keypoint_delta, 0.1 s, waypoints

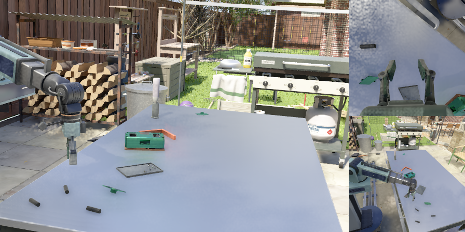R -328 486 1368, 2 100 0, -35 0 94, 56. Base. Camera 555, 1 23 97, 100 -5 0

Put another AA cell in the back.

R488500486500499499498500498 B500499500
